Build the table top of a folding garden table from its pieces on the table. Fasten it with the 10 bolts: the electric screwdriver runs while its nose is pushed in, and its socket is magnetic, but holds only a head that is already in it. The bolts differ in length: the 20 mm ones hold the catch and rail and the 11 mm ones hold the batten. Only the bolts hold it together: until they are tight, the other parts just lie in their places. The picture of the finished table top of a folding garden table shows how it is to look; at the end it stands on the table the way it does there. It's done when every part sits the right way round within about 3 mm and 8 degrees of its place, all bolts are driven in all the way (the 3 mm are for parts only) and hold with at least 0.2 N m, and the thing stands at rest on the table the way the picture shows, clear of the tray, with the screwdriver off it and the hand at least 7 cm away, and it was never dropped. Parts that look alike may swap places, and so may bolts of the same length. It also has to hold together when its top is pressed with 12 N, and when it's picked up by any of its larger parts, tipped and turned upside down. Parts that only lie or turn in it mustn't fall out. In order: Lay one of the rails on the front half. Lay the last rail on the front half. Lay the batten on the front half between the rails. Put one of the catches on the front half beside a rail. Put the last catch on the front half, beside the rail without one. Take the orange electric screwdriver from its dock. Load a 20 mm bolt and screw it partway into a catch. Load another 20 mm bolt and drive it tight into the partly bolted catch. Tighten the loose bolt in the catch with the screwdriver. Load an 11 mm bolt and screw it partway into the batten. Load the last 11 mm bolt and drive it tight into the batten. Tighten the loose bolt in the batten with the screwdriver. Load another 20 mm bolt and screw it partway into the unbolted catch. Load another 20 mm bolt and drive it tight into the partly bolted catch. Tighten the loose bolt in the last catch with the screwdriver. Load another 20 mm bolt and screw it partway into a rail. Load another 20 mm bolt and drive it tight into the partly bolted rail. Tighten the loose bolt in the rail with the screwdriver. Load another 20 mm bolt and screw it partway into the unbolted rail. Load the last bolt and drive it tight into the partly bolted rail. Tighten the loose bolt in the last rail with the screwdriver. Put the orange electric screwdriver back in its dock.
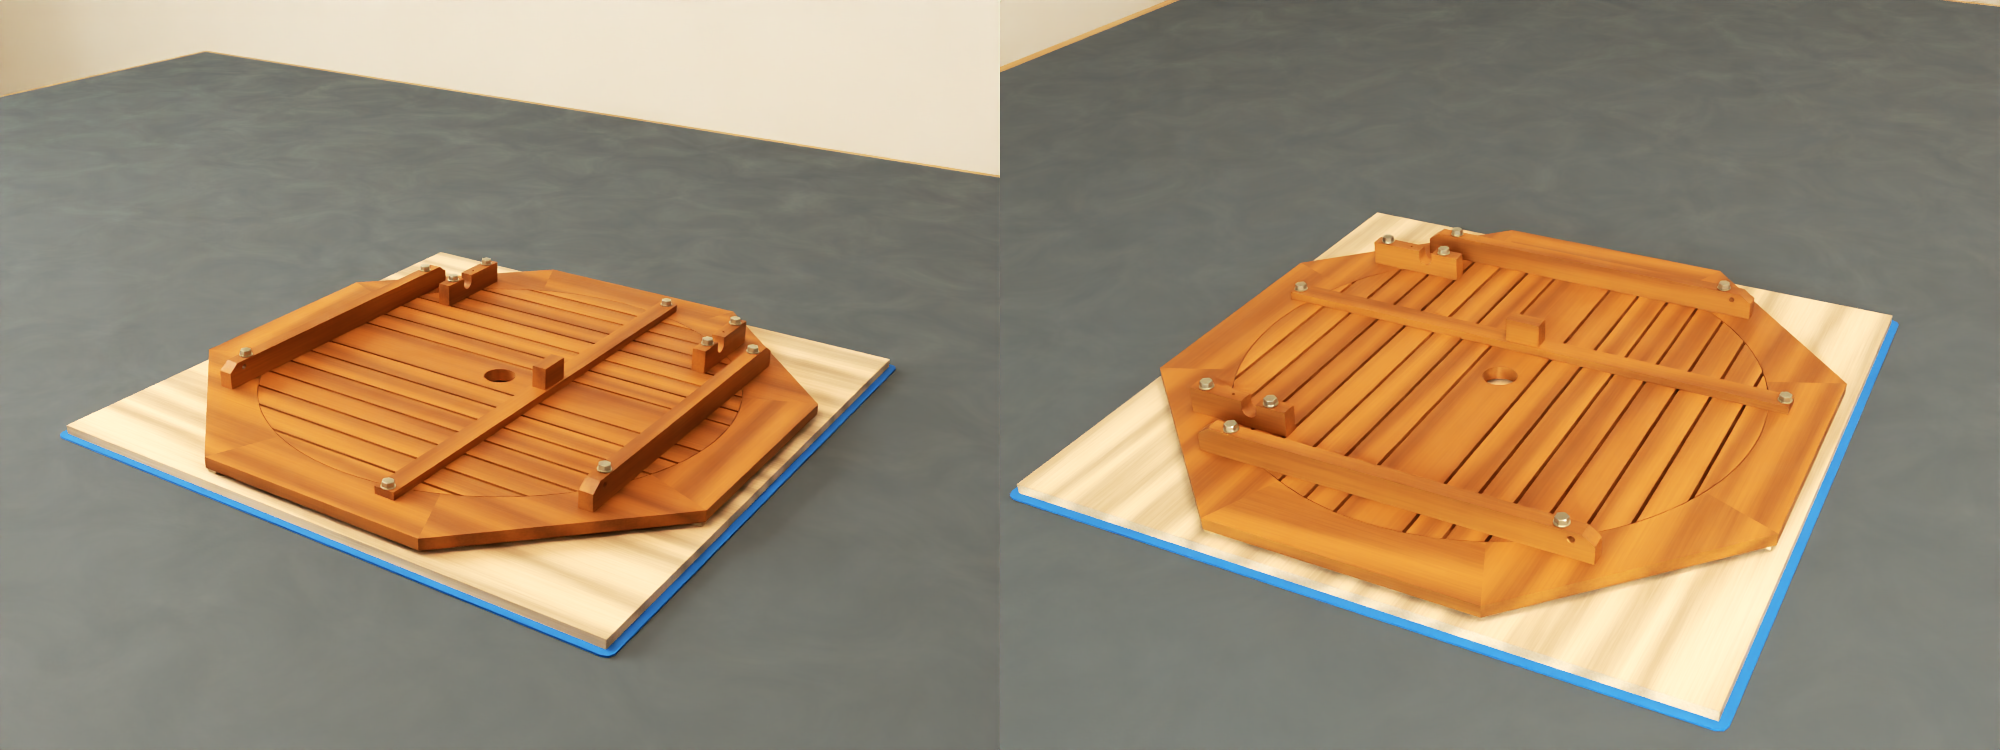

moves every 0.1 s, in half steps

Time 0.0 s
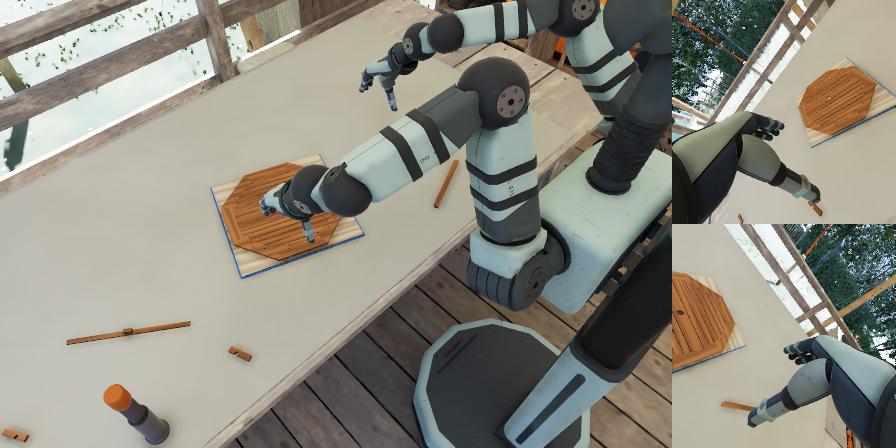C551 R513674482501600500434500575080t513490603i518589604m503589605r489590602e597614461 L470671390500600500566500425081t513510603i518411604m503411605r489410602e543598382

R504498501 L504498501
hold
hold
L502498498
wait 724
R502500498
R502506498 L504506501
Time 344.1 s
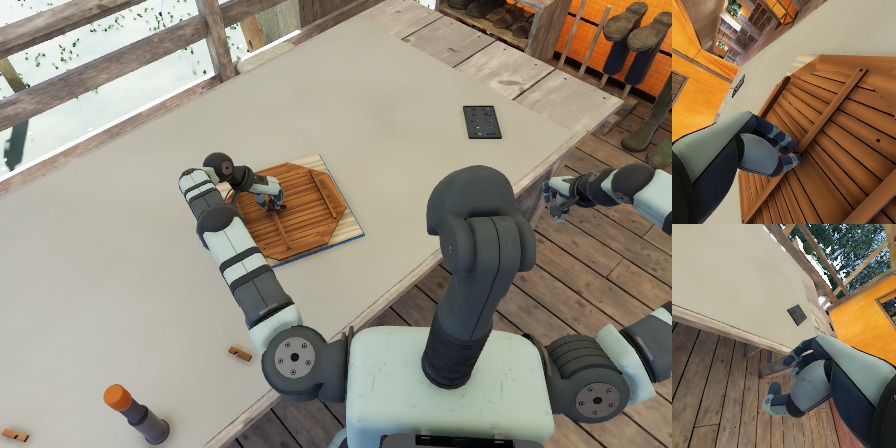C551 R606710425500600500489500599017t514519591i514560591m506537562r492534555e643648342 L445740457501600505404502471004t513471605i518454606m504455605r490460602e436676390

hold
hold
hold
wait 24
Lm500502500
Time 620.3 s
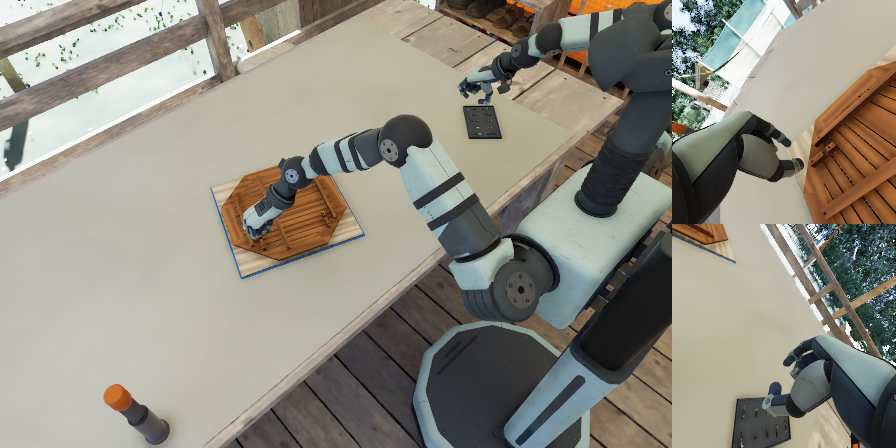C551 R581710522500600500422500563016t514519591i514560592m505536562r492534555e659632480 L442727428492600502590506542011t512477605i513444605m506463562r492466555e520641407

L500496498
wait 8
Lt500502500i500498501m499500502
Lt500510501i500489502m499500512r500501507
Lt500522501i501478501m498486531r499498524
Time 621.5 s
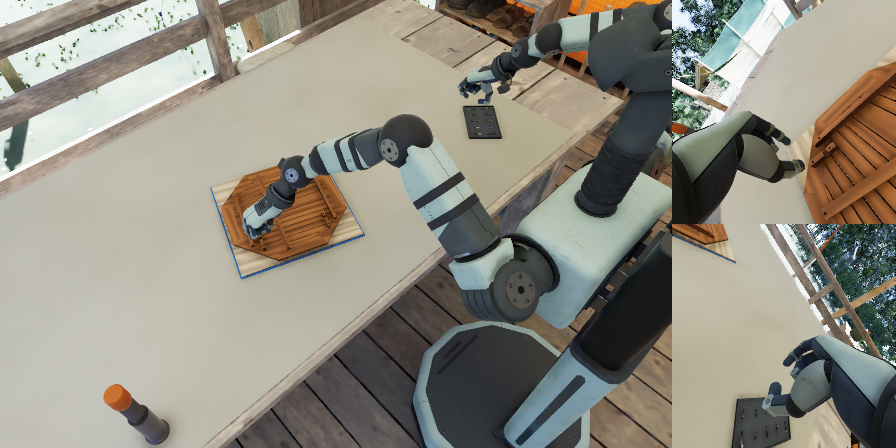C551 R581710522500600500422500563016t514519591i514560592m505536562r492534555e659632480 L442727428492600502590506542019t512482605i513437607m505464570r492468560e520641407

Lt500528499i502475499m498460539r498474543
Lt500524497i504479497m498450528r498451539
Li504488497m500466511r499451521
Lm501483501r499466503
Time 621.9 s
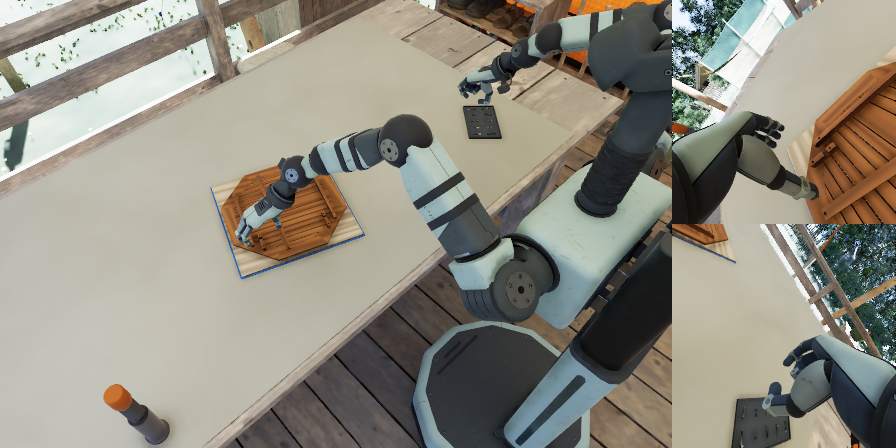C551 R581710522500600500422500563016t514519591i514560592m505536562r492534555e659632480 L442727428492600502590506542081t512509603i517412604m503417605r490421604e520641407

Lm501492500r500485498
Lm500494500r500493499
hold
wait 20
L501498496
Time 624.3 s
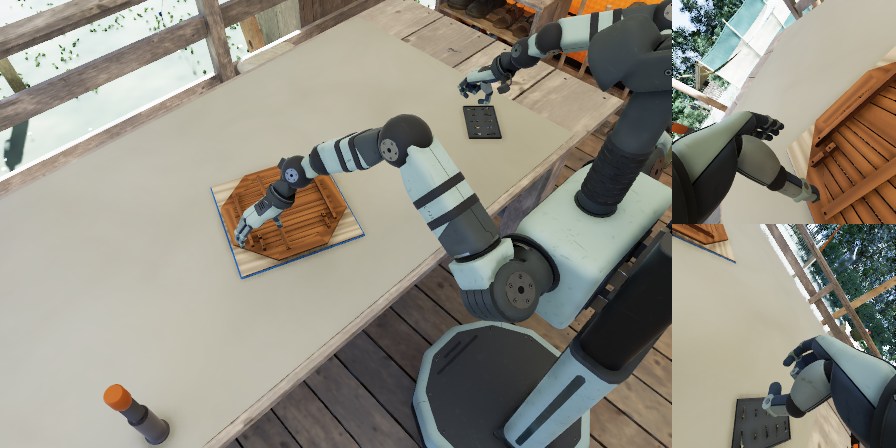C551 R581710522500600500422500563016t514519591i514560592m505536562r492534555e659632480 L442727428492600502590506542081t512510603i517411604m503410605r489410602e520641407

L501498490502500502500
L503496480505498505500
L503494460509498507500e504478486
L504490440511496509500
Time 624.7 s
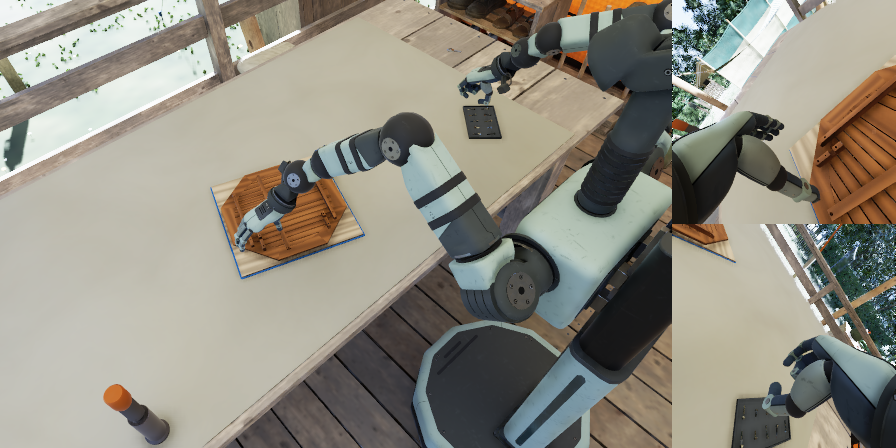C551 R581710522500600500422500563016t514519591i514560592m505536562r492534555e659632480 L442726424489599505590508543081t512510603i517411604m503410605r489410602e521638405

L506486424515494512500
L507484412518494514500
L511484403520494515500
L511486399520494515500
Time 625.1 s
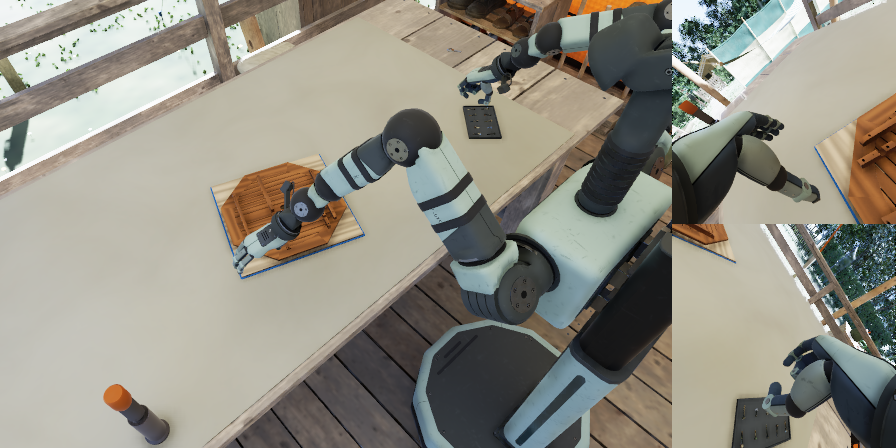C551 R581710522500600500422500563016t514519591i514560592m505536562r492534555e659632480 L443723409480597515587510547081t512510603i517411604m503410605r489410602e521628395

L511484399520494517500
L509484398520494517500
L509482398520492517500
L509484398520492517500
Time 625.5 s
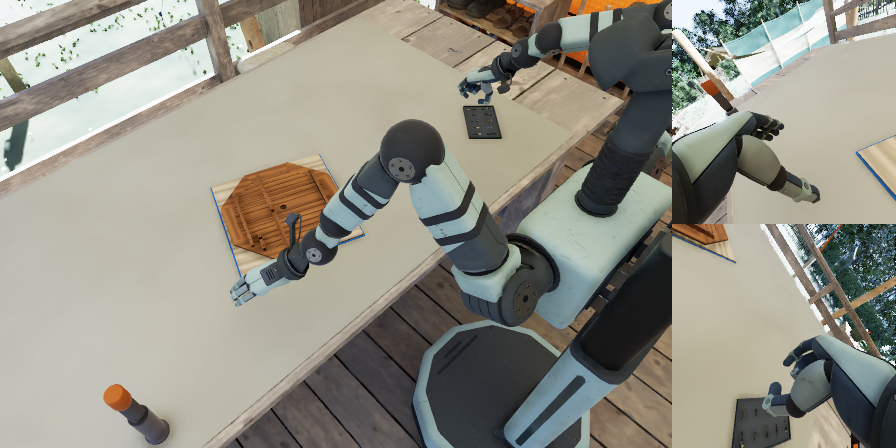C551 R581710522500600500422500563016t514519591i514560592m505536562r492534555e659632480 L445719385466589530583513554081t512510603i517411604m503410605r489410602e518621379

L507484400522494517500
L503484402522494517500e488490406
L499486401524492517500e489500426
L493488400526492519500e484510435
